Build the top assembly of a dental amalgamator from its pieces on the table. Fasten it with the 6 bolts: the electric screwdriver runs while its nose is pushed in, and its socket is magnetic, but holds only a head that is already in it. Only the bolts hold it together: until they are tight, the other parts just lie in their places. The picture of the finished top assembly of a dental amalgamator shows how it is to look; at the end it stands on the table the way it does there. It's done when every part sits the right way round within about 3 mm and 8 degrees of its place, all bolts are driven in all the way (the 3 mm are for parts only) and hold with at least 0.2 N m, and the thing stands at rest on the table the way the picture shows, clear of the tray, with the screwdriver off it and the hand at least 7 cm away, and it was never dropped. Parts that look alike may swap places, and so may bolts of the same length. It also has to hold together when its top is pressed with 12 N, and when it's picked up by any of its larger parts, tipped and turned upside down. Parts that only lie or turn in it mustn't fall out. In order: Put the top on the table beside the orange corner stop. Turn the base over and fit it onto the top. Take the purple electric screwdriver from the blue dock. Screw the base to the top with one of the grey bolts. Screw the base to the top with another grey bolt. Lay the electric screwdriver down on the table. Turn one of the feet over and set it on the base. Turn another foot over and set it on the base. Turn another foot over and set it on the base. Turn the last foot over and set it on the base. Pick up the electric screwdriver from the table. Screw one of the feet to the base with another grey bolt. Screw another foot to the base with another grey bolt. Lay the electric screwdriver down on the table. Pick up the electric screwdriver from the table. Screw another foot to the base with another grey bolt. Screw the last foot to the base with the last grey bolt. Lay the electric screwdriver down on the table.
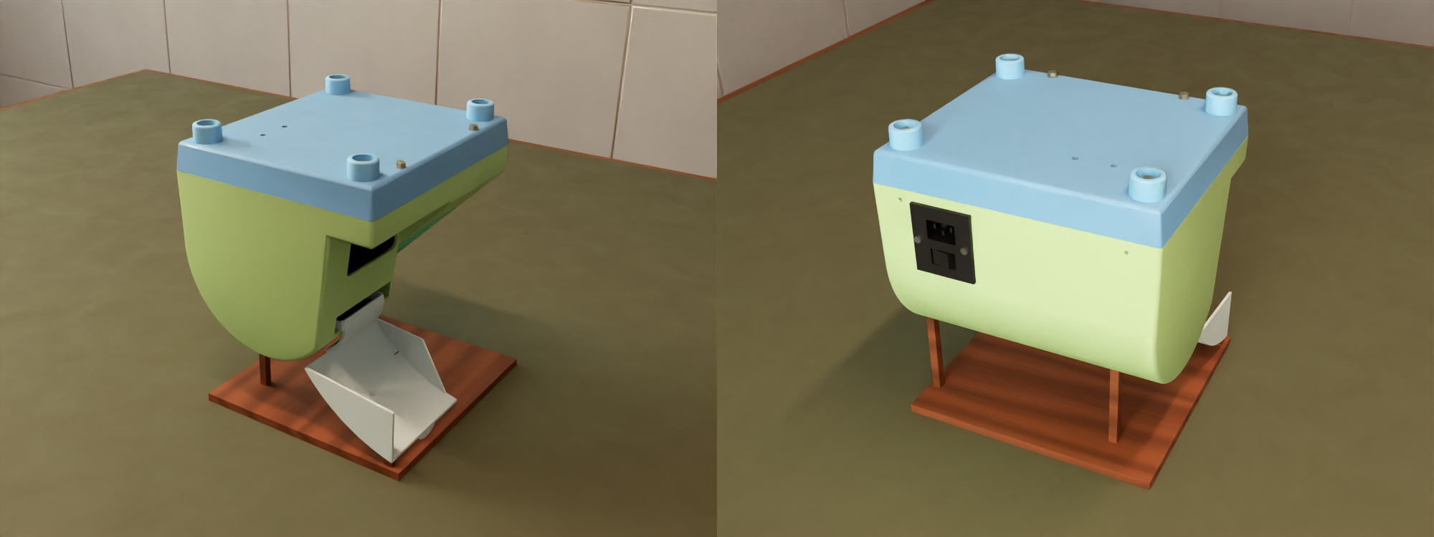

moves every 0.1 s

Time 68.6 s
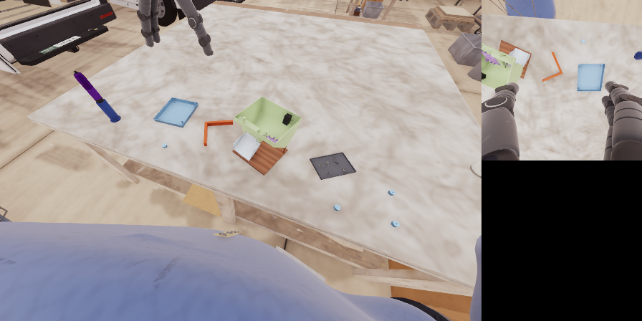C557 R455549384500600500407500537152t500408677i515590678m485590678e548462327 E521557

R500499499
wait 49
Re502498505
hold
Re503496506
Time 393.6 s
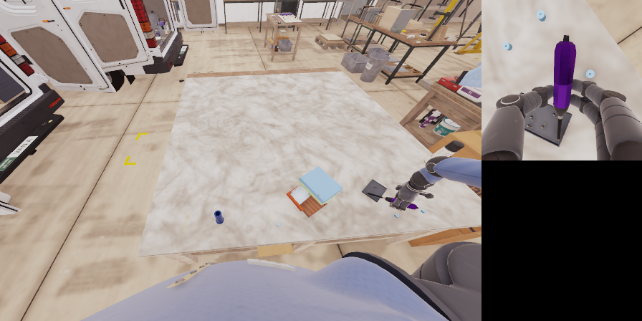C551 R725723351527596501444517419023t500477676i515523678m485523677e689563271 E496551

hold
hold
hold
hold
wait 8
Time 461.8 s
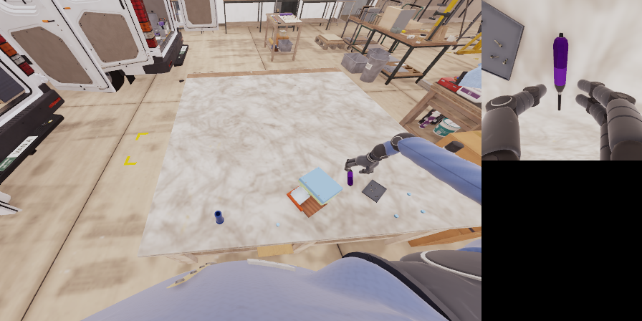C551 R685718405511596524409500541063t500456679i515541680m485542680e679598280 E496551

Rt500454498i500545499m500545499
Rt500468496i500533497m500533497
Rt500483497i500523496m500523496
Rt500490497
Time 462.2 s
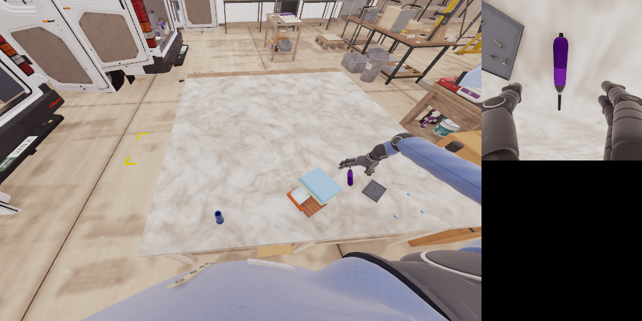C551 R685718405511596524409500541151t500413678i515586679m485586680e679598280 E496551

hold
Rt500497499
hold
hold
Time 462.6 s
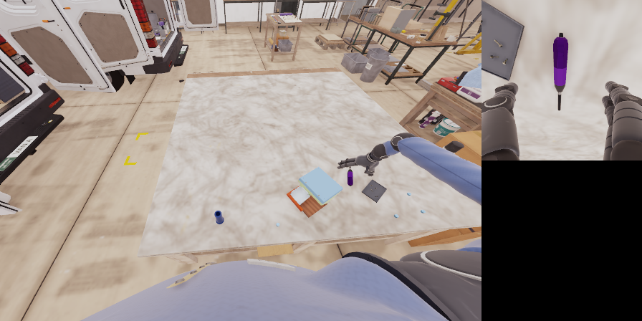C551 R685718405511596524409500541152t500408676i515590678m485591678e679598280 E496551

Rt500501500
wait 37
R498496500t500509500i500492500m500491500
R495492500500501500500t500512500i500488500m500488500
R490485501500502501500t500511500i500489500m500489500
R486477501499503502500t500509499i500490499m500490499
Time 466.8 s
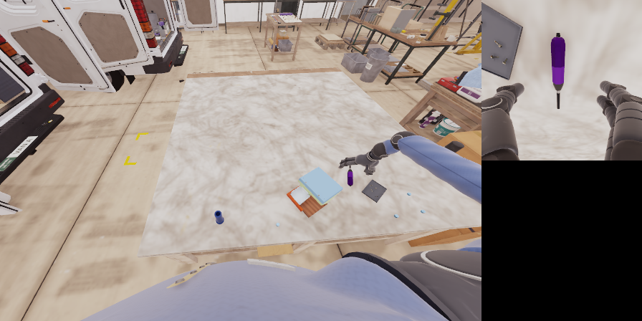C551 R683715405511596524410499543137t500420677i515579679m485579679e680598280 E496551

R479470501498505502500t500507500i500490500m500490500
R471464500498506503500t500506500i500489500m500490500
R465461498498506503500t500506500i500489500m500489500
R461460496498507503500t500507500i500489500m500489500
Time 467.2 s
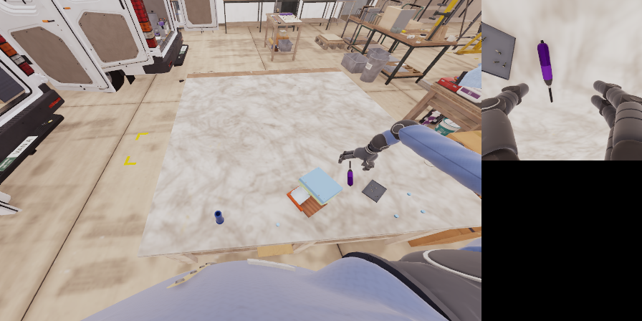C551 R672701406509597522413497550116t500428677i515566678m485567679e680595281 E496551

R458463494497507504500t500507500i500489500m500489500
R456466494497507504500t500508500i500489500m500489500e498491515
R455469492497507504500t500508500i500489500m500489500e500484516
R454472489497507503500t500509500i500489497m500489498e500479516
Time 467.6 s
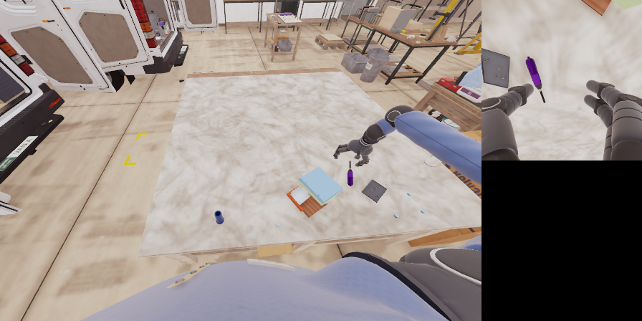C551 R654687403507598519419494559093t500437677i515553678m485553678e681589285 E496551

R453475485497507503500t500509500i500488492m500488492e500478515
R452477483497507503500t500509500i500488486m500488487e499483514
R450481480497506503500t500509500i500488485m500488484e498489513
R449485479497506503500t500511493i500489490m500489489e498488514
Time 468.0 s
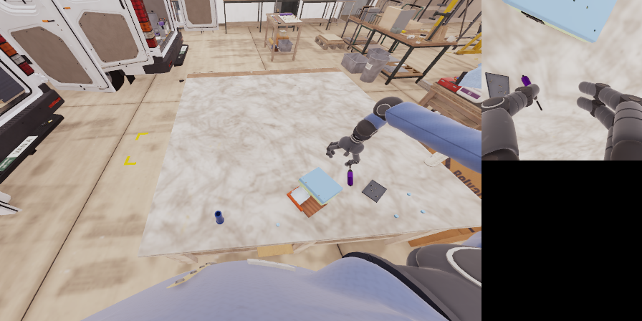C551 R637679398505599516425494566069t500447677i515538667m485538668e681582290 E496551

R450488478497507503500t500512488i500490496m500490495e497484516
R450489477497507503500t500512484i500493499m500493499e497482517
R450491475497506502500t500511488e496482518
R450494474497506502500t500509493e494483519
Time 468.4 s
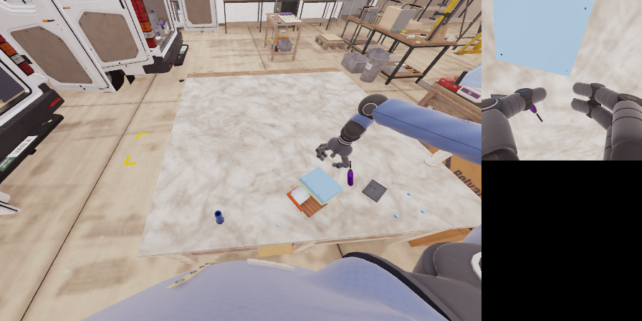C551 R614673387504599512433494574040t500465661i515527661m485527660e680574297 E496551

R451497473497506502500t500507498e493483520
R452500471497506502500t500505500e492483521
R453504470498506502500t500495503i500498499m500498499e491484522
R455505470498507502500t500502500i500499500m500499500e490482523
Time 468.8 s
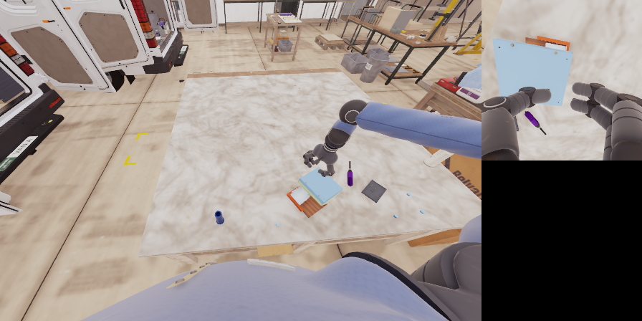C551 R594675376503600509440494580033t500470659i515526660m485526660e676568307 E496551

R456508469497507502500e487483526
R456510469498506502500e484486528
R457513469498506501500e482490530
R459515467498507501500e481500528
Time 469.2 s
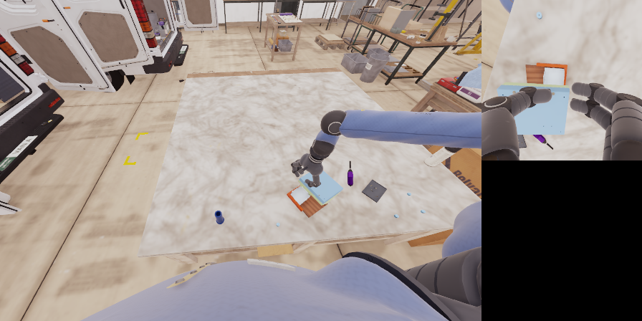C551 R576680363502600507449495586030t500473659i515525660m485525660e669562321 E496551

R461518467498507501500
R465524465498506501500
R467526466498506502500
R470531467498507501500e482525516
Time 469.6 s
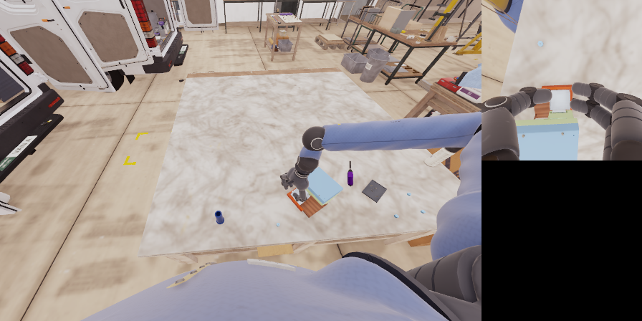C551 R561689349501600504458496590030t500473659i515525660m485525660e660569332 E496551

R474534468498507501500
R477536469499507501500
R481539470499507501500e487532506
R485541473499507501500
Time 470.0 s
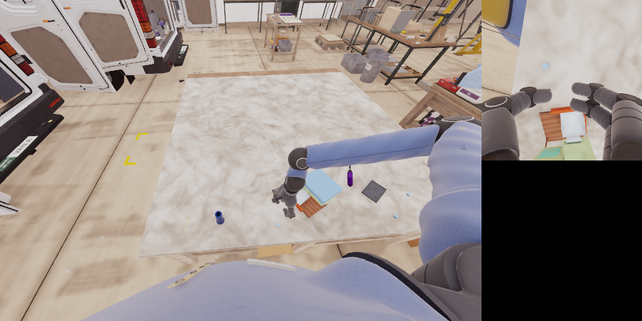C551 R551706336501600502468498595030t500473659i515525660m485525660e651582338 E496551

R489543475499506501500
R493543476499506501500
R497540479500506500500
R500533484500505500500
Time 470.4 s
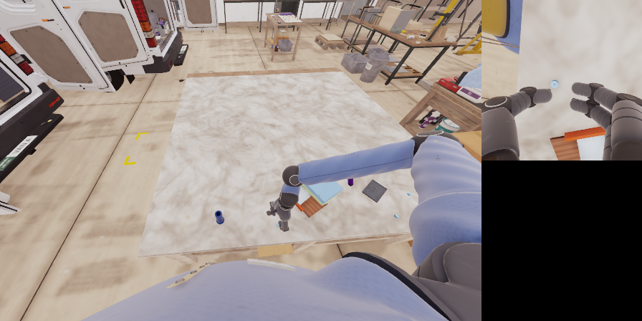C551 R548724327501600500477500597030t500473659i515525660m485525660e647596337 E496551

R501524489500503501500
R500516491500502501500
R499508495
hold
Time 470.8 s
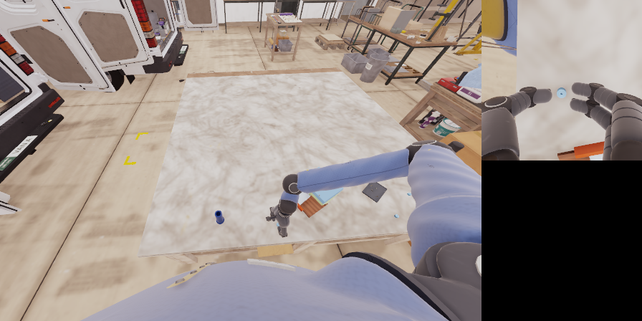C551 R549732323500600500480500598030t500473659i515525660m485525660e647601334 E496551

hold
hold
hold
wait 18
R499500499
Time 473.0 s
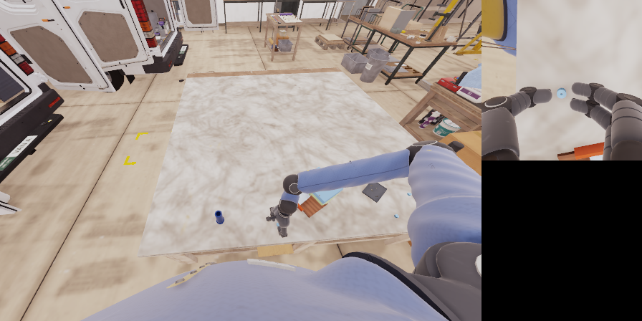C551 R549733323500600500480500598030t500473659i515525660m485525660e647601333 E496551

R499503499
R499505499
R499505498
R499504498
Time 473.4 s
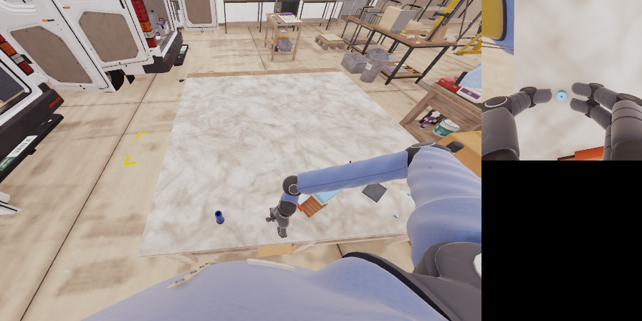C551 R548735323500600500480500598030t500473659i515525660m485525660e647603333 E496551

R499504498
R499505499
R499505499
R499504499
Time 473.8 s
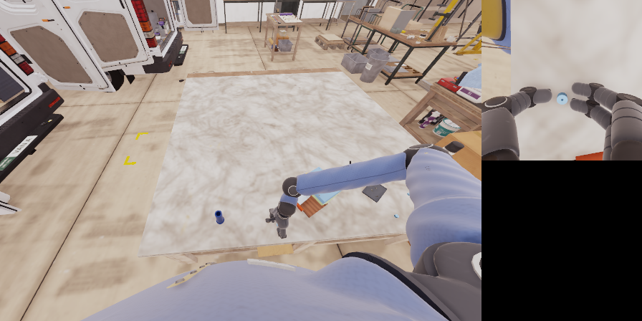C551 R548737323500600500480500598030t500473659i515525660m485525660e647604333 E496551

R499504499
R499504499
R499498499i500501500m500501500
hold
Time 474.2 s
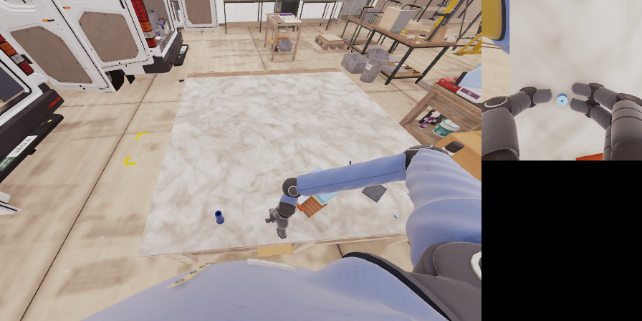C551 R548738323500600500480500598030t500473659i515525660m485525660e647605332 E496551

hold
hold
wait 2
Rt500505500i500495500m500495500
hold
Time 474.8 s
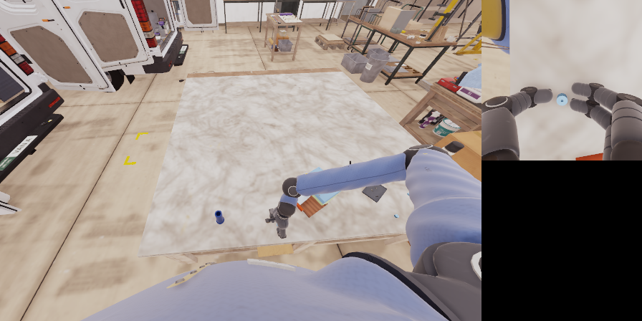C551 R548738323500600500480500598026t500475659i515524660m485524660e647605332 E496551

Ri500495500m500495500
Rt500503500i500495500m500495500
Ri500495500m500495500
Rt500503500i500495500m500495500
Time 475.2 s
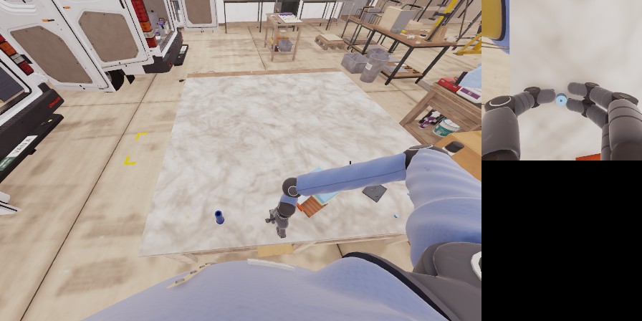C551 R548738323500600500480500598016t500479659i515518660m485518660e647605332 E496551

Rt500503500i500495500m500495500
Rt500504500i500496500m500496500
Rt500500499i500500499m500500499
Rt500501498i500500499m500498498
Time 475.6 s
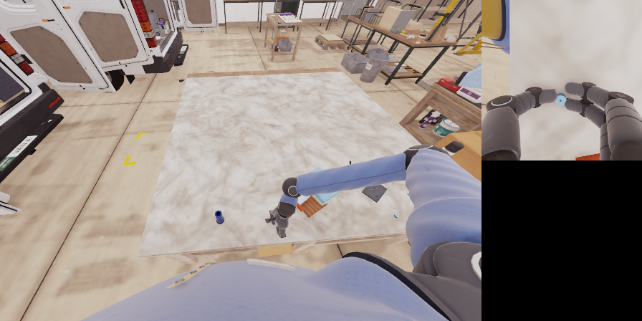C551 R548738323500600500480500598012t500480659i515514659m485516660e647605332 E496551

Rt500503497i500498498m500496497
Rt500504498m500496498
Rt500505498i500497499m500495498
Rm500495499
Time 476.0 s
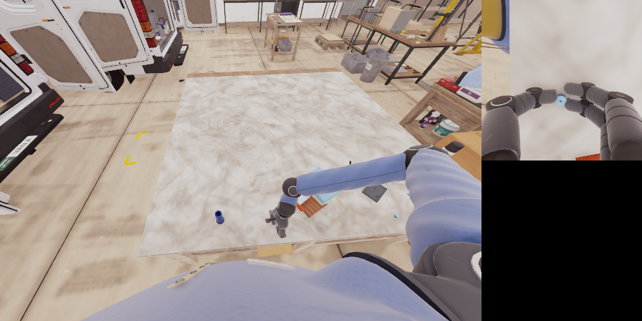C551 R548738323500600500480500598009t500482658i515512658m485516659e647605332 E496551

Ri500498500
Rm500494498
Ri500498500
Rt500505498
